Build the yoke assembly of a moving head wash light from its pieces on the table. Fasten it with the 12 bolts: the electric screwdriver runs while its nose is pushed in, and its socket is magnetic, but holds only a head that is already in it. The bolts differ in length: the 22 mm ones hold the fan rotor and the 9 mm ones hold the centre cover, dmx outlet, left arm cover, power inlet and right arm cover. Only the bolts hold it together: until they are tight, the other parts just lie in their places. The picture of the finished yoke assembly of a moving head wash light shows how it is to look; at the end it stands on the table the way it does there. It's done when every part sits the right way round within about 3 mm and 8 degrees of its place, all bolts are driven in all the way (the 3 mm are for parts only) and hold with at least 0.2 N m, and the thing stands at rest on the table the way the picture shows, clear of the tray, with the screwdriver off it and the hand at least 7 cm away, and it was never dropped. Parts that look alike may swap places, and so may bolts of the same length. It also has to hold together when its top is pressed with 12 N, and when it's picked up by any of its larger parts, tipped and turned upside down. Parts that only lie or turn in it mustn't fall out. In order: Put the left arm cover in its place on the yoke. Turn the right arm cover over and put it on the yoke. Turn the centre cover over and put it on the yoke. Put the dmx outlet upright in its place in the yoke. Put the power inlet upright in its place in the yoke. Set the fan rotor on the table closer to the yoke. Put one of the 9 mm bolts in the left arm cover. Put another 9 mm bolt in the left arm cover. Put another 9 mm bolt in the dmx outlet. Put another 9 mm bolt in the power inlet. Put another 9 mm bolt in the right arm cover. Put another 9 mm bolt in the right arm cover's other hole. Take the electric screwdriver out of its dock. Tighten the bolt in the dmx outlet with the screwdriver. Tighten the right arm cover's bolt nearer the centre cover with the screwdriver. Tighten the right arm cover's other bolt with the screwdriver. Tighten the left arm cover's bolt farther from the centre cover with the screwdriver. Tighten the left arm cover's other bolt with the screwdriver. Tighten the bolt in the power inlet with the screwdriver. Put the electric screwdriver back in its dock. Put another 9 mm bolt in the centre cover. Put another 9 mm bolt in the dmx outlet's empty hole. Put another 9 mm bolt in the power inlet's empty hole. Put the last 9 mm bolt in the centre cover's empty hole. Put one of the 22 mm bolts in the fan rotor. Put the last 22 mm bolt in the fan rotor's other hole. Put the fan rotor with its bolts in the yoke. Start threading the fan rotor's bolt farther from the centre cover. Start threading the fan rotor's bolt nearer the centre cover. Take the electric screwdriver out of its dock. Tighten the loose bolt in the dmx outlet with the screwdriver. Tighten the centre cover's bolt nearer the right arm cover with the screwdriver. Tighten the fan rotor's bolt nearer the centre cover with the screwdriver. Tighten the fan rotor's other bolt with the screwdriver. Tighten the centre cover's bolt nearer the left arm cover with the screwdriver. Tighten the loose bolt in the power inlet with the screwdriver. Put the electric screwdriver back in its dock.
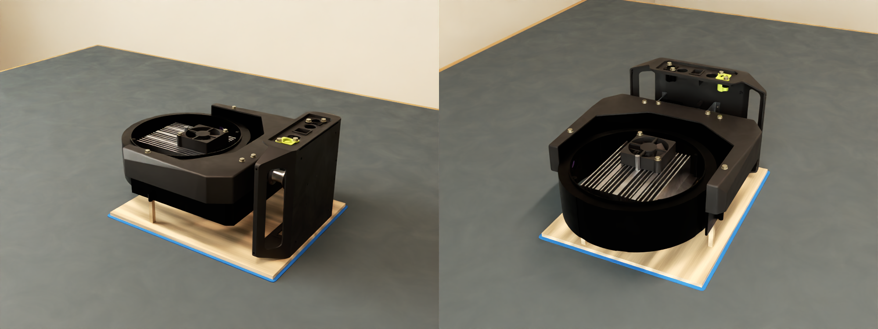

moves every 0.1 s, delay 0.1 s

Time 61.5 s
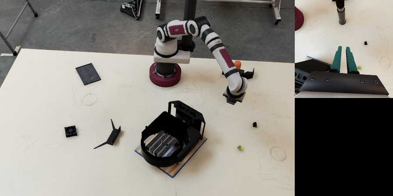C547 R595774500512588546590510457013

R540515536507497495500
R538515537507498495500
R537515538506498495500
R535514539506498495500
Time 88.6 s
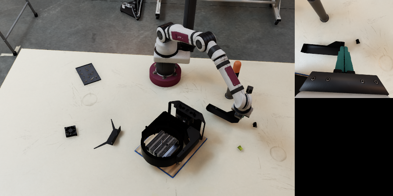C547 R608794496526585547583506444000

R499511499509502490500
R500515500503501496500
R500513501
R500509501
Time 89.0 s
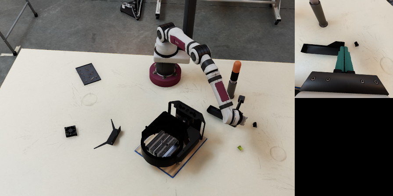C547 R607798495540572557582501442000

R500505500
R500502500
hold
hold
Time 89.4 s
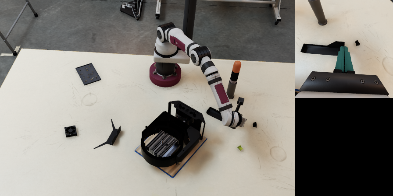C547 R607800495540572557582501442000

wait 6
R500500500500500500514
R500500500500500500506
R500500500500500500514
hold
hold
